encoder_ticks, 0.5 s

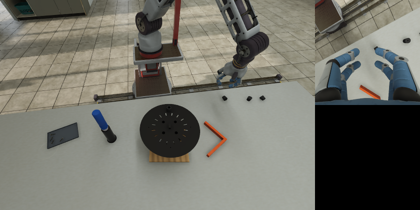R joints -34 38 93 15 61 -39, 720 358 149, -29 8 -95, 43 90 -5, 36, tips 18 -26 147, 18 26 147, -18 26 146, -18 -26 146. Torso joints 380. Base. Camera 1235 -56 672, -62 6 -78, 13 99 -3
1661,2485,3106,2222,2742,1607,36,18,-26,147,18,26,147,-18,26,146,-18,-26,146,380,0,0,2048

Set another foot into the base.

1542,2516,3200,2034,2474,1577,36,18,-26,147,18,26,147,-18,26,146,-18,-26,146,380,0,0,2048
